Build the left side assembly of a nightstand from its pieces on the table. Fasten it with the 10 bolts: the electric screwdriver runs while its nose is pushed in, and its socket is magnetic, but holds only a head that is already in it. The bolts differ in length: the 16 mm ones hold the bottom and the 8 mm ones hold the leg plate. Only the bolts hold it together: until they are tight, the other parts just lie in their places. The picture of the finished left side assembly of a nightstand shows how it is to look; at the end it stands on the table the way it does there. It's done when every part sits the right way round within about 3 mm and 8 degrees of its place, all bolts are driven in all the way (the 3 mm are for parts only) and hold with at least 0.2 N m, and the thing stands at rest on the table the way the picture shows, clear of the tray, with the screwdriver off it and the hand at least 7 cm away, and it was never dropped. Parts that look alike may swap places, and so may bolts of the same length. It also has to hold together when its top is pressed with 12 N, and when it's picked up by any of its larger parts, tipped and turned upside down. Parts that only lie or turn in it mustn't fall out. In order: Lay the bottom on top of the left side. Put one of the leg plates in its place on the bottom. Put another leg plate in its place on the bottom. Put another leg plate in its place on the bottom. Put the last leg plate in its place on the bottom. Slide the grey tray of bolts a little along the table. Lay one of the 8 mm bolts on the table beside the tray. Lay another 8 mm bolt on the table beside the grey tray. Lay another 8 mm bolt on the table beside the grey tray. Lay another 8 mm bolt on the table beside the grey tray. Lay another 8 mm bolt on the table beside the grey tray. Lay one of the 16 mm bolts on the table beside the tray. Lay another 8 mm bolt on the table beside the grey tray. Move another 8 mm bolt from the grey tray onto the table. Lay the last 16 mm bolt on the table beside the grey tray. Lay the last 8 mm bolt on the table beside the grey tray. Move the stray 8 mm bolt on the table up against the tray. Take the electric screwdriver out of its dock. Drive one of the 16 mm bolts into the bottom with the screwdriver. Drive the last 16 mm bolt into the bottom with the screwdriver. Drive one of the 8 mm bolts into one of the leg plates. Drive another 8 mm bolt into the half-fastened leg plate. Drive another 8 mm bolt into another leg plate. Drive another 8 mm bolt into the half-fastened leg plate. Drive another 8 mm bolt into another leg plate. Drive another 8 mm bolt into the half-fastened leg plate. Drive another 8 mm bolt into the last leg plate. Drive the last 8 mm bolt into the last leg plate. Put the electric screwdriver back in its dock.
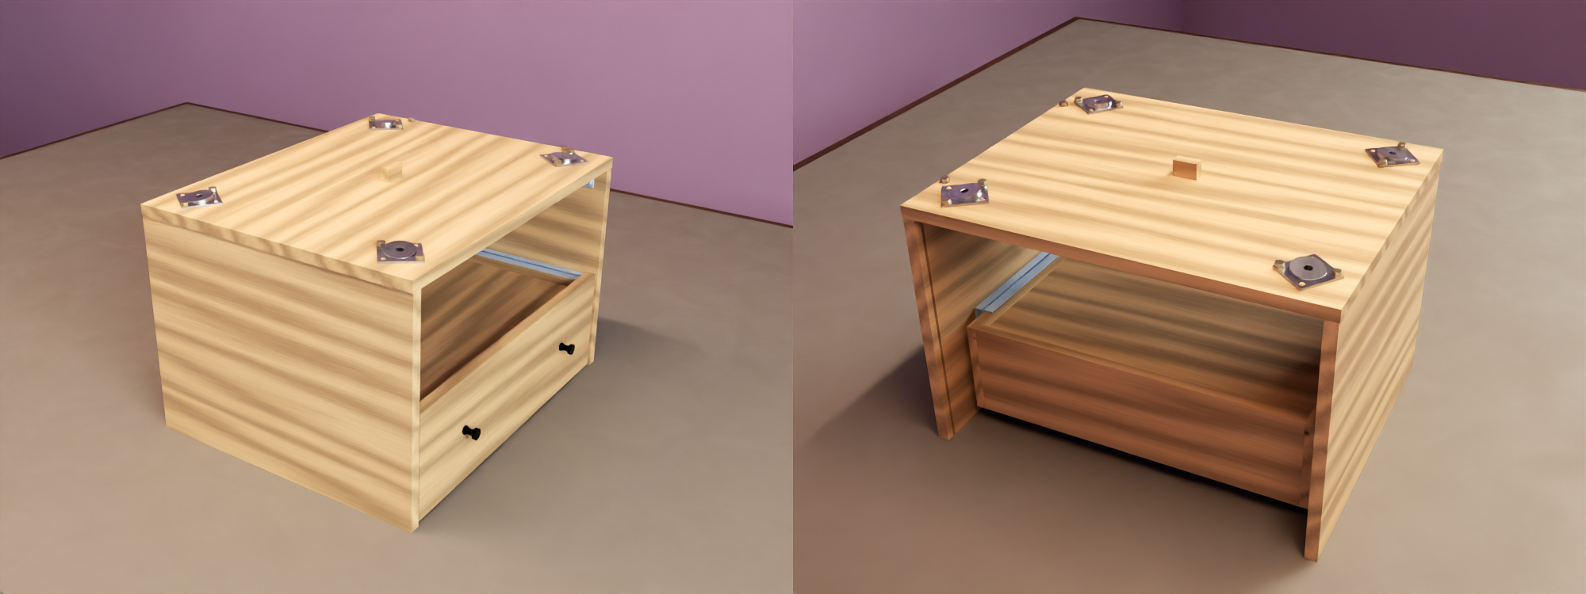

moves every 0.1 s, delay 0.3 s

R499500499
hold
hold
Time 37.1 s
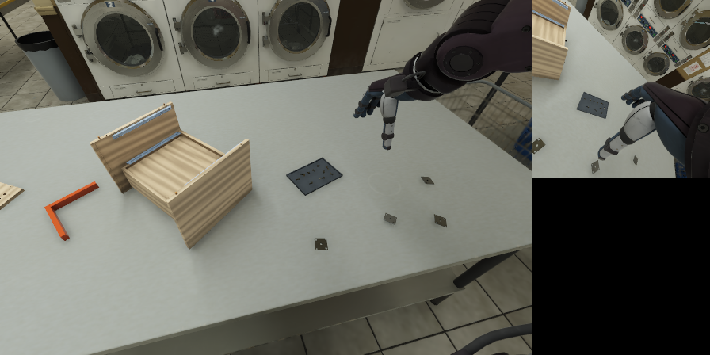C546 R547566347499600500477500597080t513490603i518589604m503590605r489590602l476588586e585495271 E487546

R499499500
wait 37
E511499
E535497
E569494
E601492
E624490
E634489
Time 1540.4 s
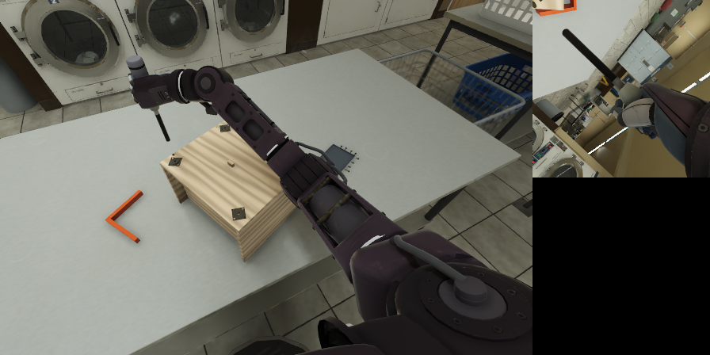C551 R428576380435510575426516434000t529554586i516530560m504528560r493524555l482524555e519587320 E474551

Rt500501499r498511489
Rr498511490
Rm500508487 B500497500
B500491500
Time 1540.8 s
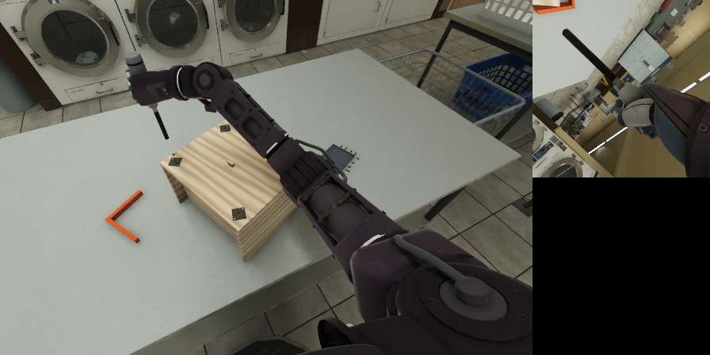C551 R428575380435509575426516434000t529554586i516530560m504528560r493524555l482524555e519587320 E474551

R501498499 B500483500
Rr499511490 B500475500
B500468500
Rm501508487 B500462500
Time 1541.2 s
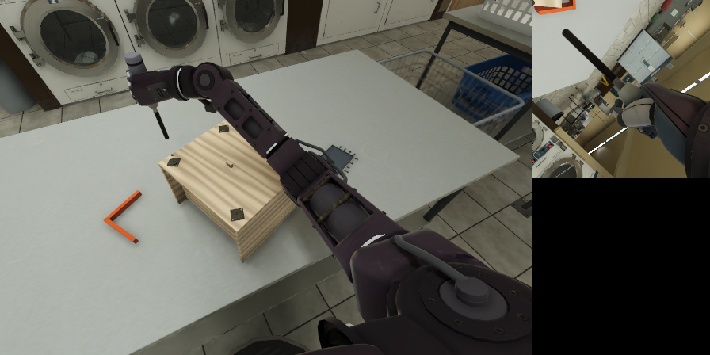C551 R428575380435510575426516434000t530553586i517529560m504528560r492524556l482524555e519587320 E474551

B500456500
B500451500
R501499499 B500446501
Rr499512490 B500442501
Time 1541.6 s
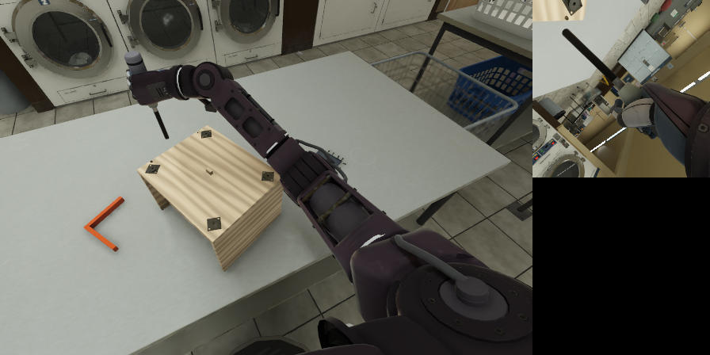C551 R428574380435509575426516434000t530553586i517529560m505528560r493524556l482524555e517586319 E474551

B500439500
Rm500508487 B500438500
B499437500
B499437500
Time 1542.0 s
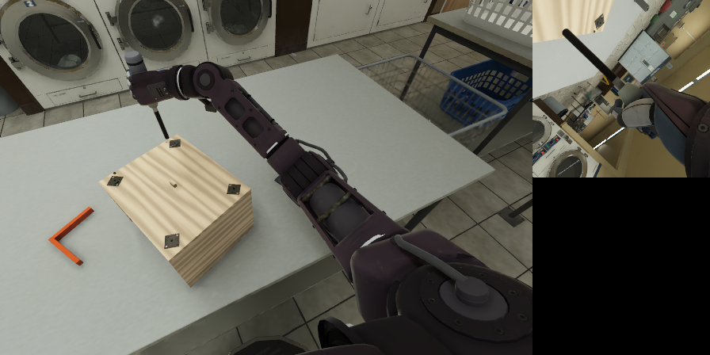C551 R428574380435509575426516434000t530553586i517529560m505528560r493524556l482524555e516586319 E474551

B500438500
Rm499508487 B500440501
B500443501
Rr498511490 B500447500
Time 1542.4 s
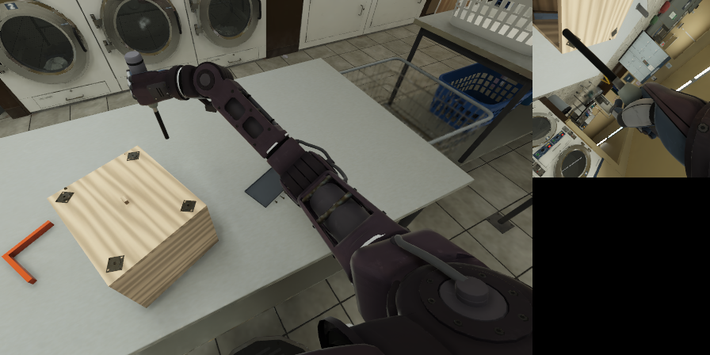C551 R428574380435509575426515434000t530553586i517529560m505528560r493524556l482524555e516586318 E474551

B500451500
B500457500
B500463500
B500469500
